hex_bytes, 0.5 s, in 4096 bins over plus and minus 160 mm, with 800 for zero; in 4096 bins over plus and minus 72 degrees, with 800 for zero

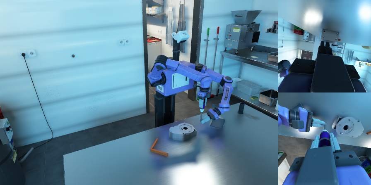R 449 732 1263, 0 100 0, -72 0 -69, 35. L 462 887 1269, -85 48 -20, 23 1 -97, 5. Base. Camera 964, -2 43 90, 100 5 0

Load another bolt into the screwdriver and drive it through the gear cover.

800800800800800800BBD87D7D873182B817827E6B800800800
